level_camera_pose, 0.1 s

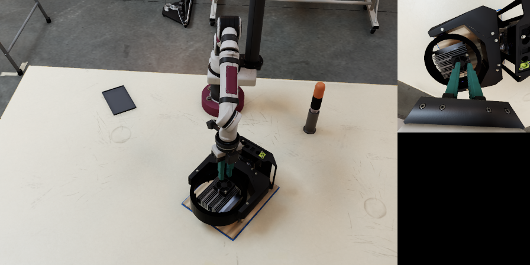R 76 1117 861, 0 100 0, 89 0 45, 16. Camera 1267, 0 73 68, 100 0 0
R519779465500600500589500545016

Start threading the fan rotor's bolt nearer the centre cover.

R519779466500600500566500575016
